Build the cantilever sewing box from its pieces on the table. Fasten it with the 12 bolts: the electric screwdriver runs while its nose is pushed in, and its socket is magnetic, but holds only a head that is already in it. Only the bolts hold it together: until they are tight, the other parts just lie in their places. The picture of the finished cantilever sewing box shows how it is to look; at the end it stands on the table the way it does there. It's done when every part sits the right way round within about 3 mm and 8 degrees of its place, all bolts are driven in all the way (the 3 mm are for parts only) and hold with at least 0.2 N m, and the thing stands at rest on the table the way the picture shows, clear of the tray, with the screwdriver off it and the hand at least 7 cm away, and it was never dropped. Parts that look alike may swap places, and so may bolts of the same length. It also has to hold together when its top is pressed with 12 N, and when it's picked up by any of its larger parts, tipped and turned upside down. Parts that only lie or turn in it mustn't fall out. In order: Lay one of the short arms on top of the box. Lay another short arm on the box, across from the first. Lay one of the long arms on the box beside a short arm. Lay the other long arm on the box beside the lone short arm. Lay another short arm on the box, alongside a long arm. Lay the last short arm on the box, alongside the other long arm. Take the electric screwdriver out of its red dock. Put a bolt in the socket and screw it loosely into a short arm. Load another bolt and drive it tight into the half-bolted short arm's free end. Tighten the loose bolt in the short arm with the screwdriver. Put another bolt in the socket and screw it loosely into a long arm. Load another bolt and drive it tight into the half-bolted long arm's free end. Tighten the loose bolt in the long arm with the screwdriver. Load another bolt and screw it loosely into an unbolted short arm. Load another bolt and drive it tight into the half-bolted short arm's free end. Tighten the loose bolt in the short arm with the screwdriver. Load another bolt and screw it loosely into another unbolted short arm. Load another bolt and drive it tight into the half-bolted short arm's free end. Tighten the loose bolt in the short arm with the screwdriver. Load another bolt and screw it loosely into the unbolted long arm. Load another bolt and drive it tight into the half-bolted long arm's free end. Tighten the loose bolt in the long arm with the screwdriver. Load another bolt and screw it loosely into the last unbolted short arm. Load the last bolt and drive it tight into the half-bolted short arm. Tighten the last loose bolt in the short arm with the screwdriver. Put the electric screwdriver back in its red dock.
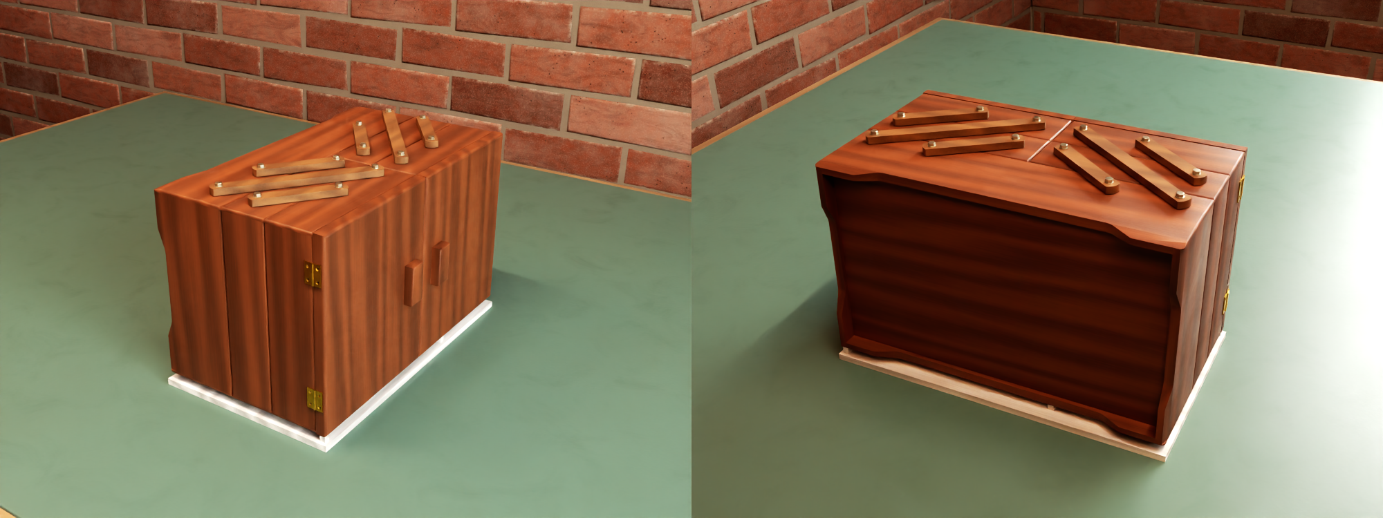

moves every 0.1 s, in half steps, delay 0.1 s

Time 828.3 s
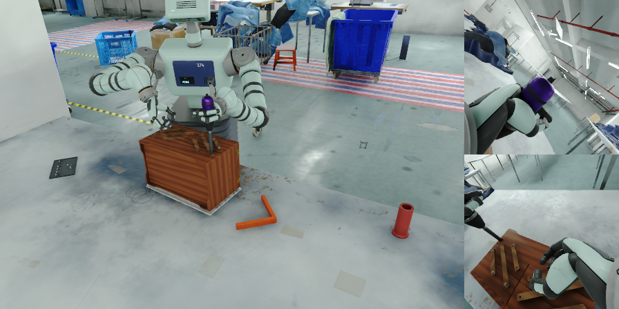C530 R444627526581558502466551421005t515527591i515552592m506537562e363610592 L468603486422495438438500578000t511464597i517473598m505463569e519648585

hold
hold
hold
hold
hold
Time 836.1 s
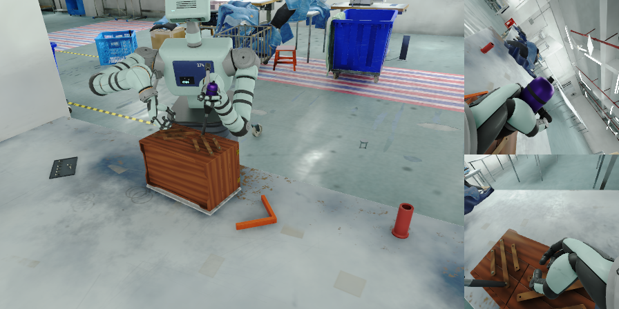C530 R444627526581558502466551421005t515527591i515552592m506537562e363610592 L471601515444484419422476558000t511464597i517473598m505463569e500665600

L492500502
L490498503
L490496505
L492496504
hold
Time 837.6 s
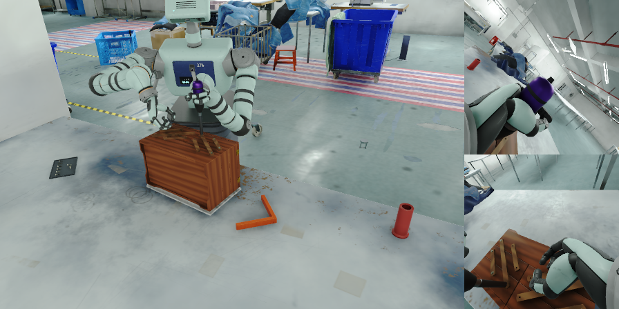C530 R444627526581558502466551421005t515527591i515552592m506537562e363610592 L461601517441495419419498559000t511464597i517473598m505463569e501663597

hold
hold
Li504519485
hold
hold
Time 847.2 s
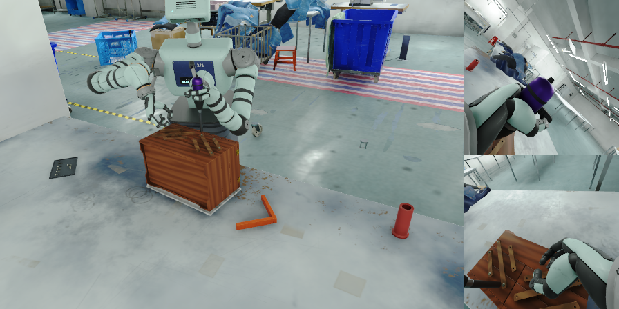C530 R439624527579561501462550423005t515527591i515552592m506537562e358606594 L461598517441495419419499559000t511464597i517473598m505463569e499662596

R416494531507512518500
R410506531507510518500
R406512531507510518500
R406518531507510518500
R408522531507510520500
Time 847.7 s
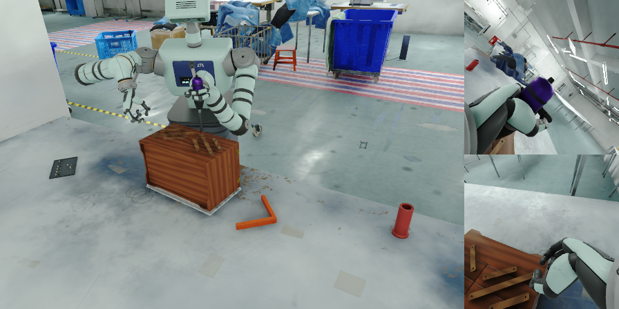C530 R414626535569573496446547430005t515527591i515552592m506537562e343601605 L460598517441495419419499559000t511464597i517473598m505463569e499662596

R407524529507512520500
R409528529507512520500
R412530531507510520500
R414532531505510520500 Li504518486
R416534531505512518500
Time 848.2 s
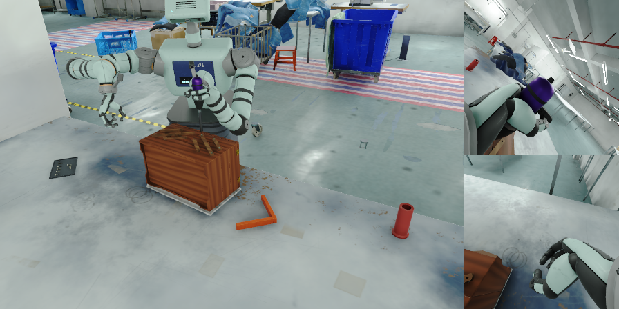C530 R388634542554584494432540439005t515527591i515552592m506537562e332599618 L460598517441495419419499559000t511464597i517473597m505463569e499662596

R416534531507512518500
R418534533507510520500 Li504519485
R418536531507510520500
R417536529507512518500
R419536528505512518500
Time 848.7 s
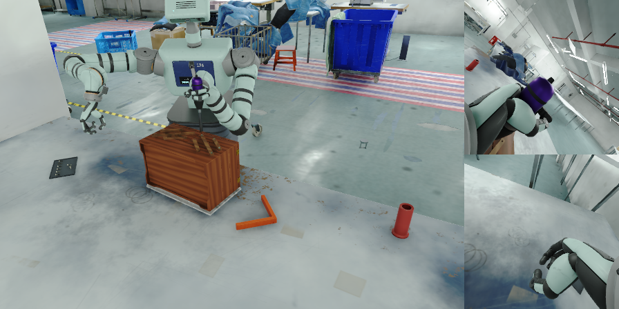C530 R363646550539592494420530449005t515527591i515552592m506537562e325598630 L460598517441495419419499559000t511464597i517472598m505463569e499662596

R419538528505512520500
R419540528505512520500
R419542528505512518500
R417544529507512518500
R417546529507510520500
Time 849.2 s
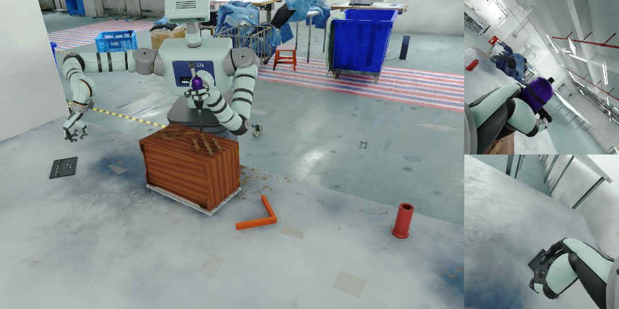C530 R339658558522597496410519460005t515527591i515552592m506537562e322600638 L460598517441495419419499559000t511464597i517472598m505463569e499662596

R422546530505510520500
R429548528505512518500
R439548521505512518500
R455548514503508514500
R472544510501504510500
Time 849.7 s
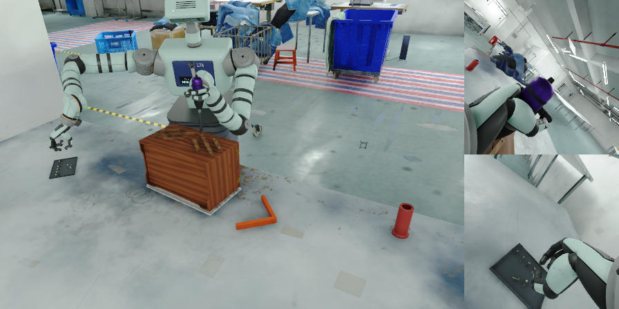C530 R319673564506600500405506470005t515527591i515552592m506537562e320604641 L460598517441495419419499559000t511464597i517473598m505463569e499662596

R488536507500502506500
R496522504
R502510502
hold
hold
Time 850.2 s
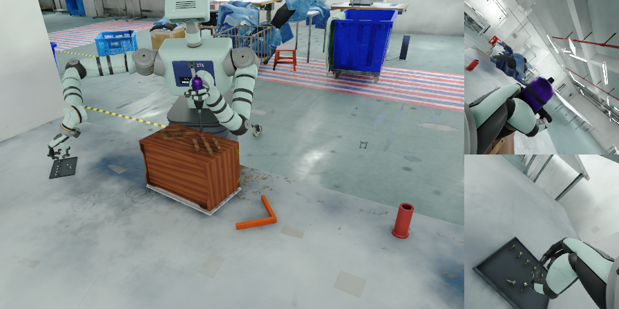C530 R316680565502600500404502471005t515527591i515552592m506537562e321607640 L460598517441495419419499559000t511464597i517473598m505463569e499662596

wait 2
Rt500499501i499502501m500500501
Rt499490508i498514506m499503510
Rt499469513i499535507m498520529
Rt499453505i501547501m498552534
Rt498454493i503541494m499564521
Rt498468487i504528490m500558502
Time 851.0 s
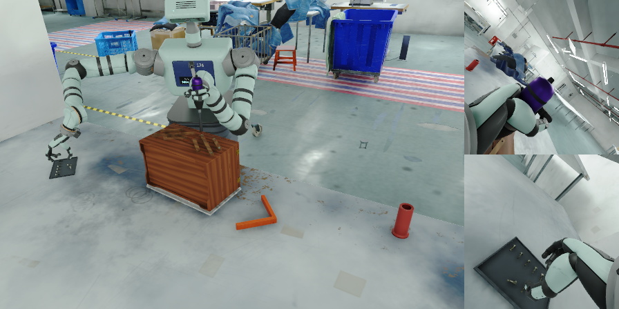C530 R316680565502600500404502471073t514493603i514590599m503565596e321607640 L460598517441495419419499559000t511464597i517473598m505463569e499662596

Rt499484489m500533492
hold
Rt500498497
hold
Li504518486
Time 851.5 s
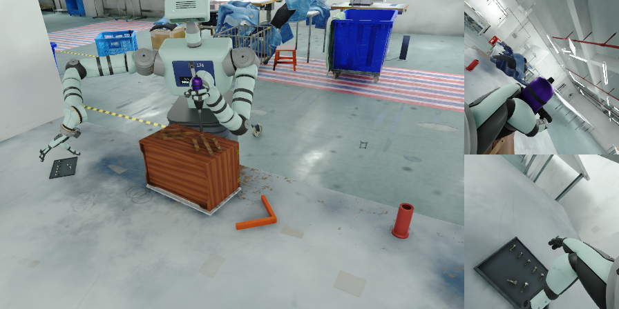C530 R316680565502600500404502471081t513469589i518610590m503611591e321607640 L460598517441495419419499559000t511464596i517473598m505463569e499662596

hold
hold
Li504519485
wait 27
Rt500500501i500498501m500499501
R502500502t500504504i500494504m500495504
R502506502i500495504
R502512502t500504503m500495504
R502516502t500503502i500497503m500495504 Li504518486
R502518504500502502500i500496504m500495504
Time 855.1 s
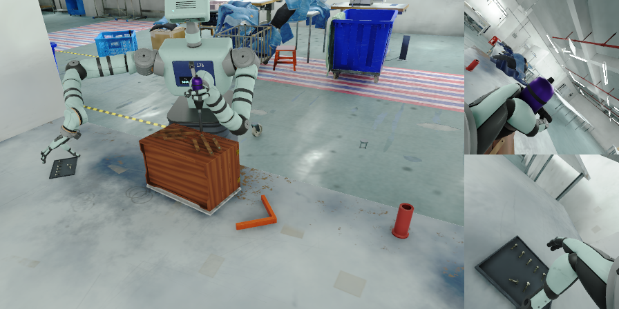C530 R316683565503600500404503471081t513473593i517605594m503605595e321609639 L460598517441495419419499559000t511464597i517473597m505463569e499662596

R500516504t500502501i500495503
R500512502500500500500t500502502 Li504519485
R502510502t500503502
R504506502
R504504502t500499499m500499500
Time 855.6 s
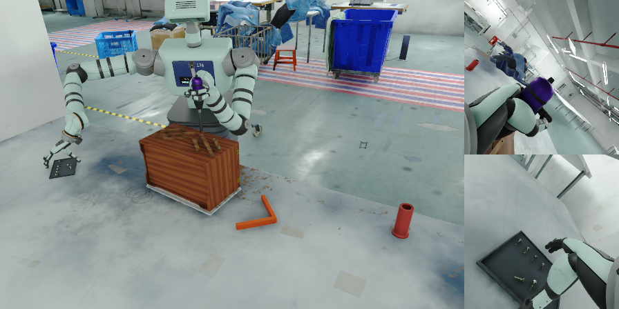C530 R316688565502600500404502472081t513477596i517600597m503601599e321612638 L460598517441495419419499559000t511464596i517472598m505463569e499662596

Rt500502501i500497502m500498501
Rt500506503i500495503m500496501
Rm500496502
Ri500496502m500496502
Rt500505502i500496502m500496502
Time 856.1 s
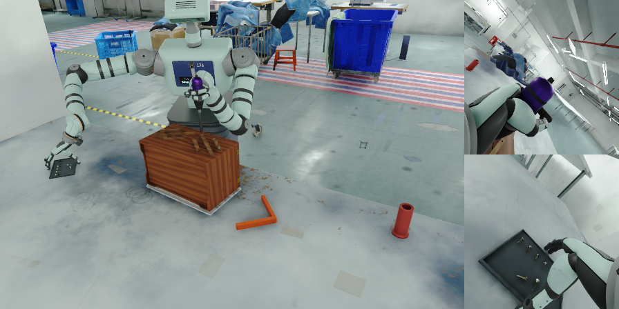C530 R316689565502600500404502472081t513482599i517595600m503597600e321612638 L460598517441495419419499559000t511464597i517472598m505463569e499662596

Rt500505502
Ri500497502m500497502
hold
Rt500503501i500497501m500498501
Rt500504502i500495502m500496502
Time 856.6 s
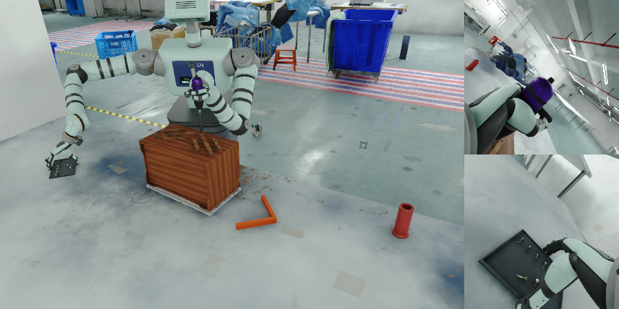C530 R316689565502600500404502472081t513487601i517592602m503593603e321612638 L460598517441495419419499559000t511464597i517473598m505463569e499662596

Rt500506502i500494502m500495502
hold
Rt500507502i500494502
Rt500505501
Rt500501500i500497502
Rm500497501
hold
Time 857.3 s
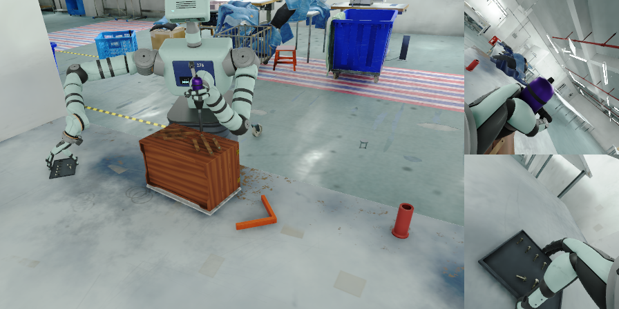C530 R316688565502600500404502472081t513487601i517592603m503592604e321612638 L460598517441495419419499559000t511464597i517473598m505463569e499662596

hold
Rt500504501i500496501m500496501
Ri500495501
Rt500505501
Ri500495502
Rt500505501
Rt500503501i500496502
hold
hold
hold
hold
Li504518486
hold
hold
Li504519485
Rt499503501
hold
hold
Rt500504501i500497501
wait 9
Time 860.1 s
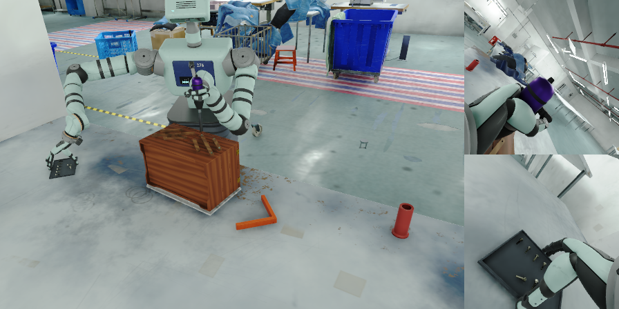C530 R316688565502600500404502472081t513488602i517591603m503592604e321612638 L460598517441495419419499559000t511464597i517473598m505463569e499662596

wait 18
Li504518486
hold
hold
Li504519485
hold
hold
hold
hold
hold
hold
hold
hold
hold
hold
hold
hold
hold
hold
hold
hold
hold
R502500504500496502500
R504500504500492502500
R506500502500490500500
R508500500500484500500
R512500499500478500500t497502500m501495501
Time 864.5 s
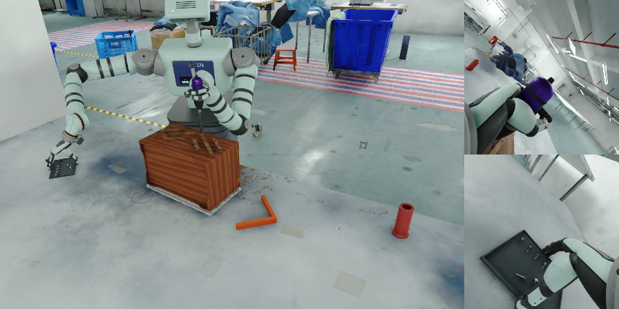C530 R316688565502600501407502465081t515489602i517592603m503592604e321611639 L460598517441495419419499559000t511464597i517473598m505463569e499662596

R514500499500474500500
R516498499500470500500i501494502
R520500499500468500500
R520502501500466498500t500501500i501494502m501494501
R516504501500466496500t501503501i501496501m501493502
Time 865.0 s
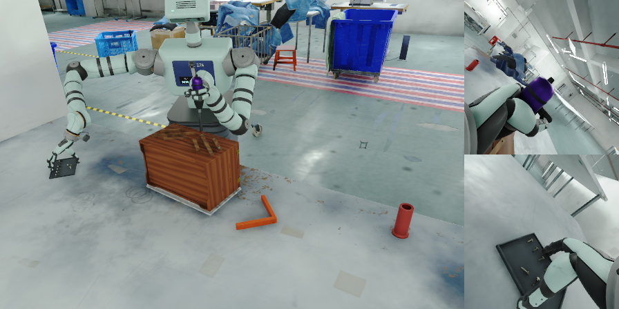C530 R318688565500600501419501441081t512490602i517588604m501596603e320609643 L461598517441495419419499559000t511464597i517473598m505463569e499662596

R516502499500466496500t501504501i500497501m503490503
R498496502500510500500t501504501i500497501
Rt500504501i500497501
Rt500503501
hold
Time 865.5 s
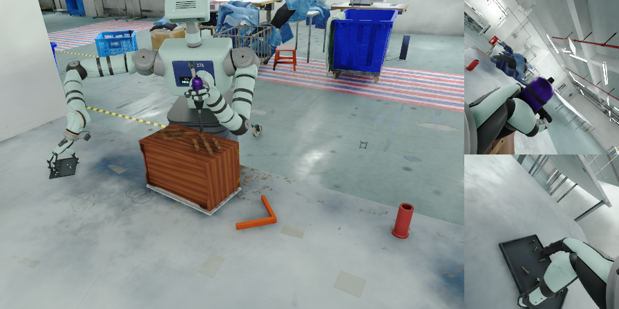C530 R318688564500600500420500440081t512493603i517584606m503595604e320609643 L461598516441495419419499559000t511464596i517473597m505463569e499662596

Rm501490502 Li504518486
R504494504
hold
R504496502500500500500 Li504519485
Rt500499500i500502500m501492502
R506496504t500497499i500503499
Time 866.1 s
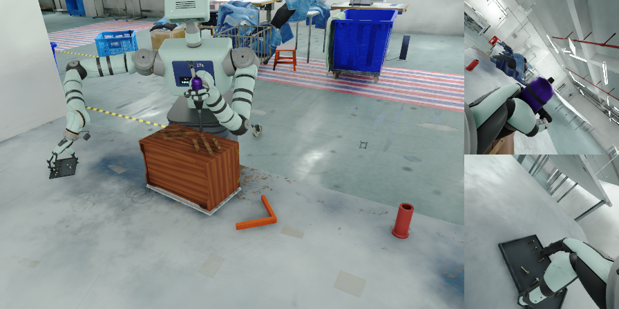C530 R318687564500600501420501440081t513494604i518583606m503595604e320609644 L460598517441495419419499559000t511464596i517473598m505463569e499662596

Rt500496499i500504499m501493501
Rt500495498i500503499m501493501
R504502504t500501500i500501499m501492501
Rt500505501i500498500m500490502
Rt500506502
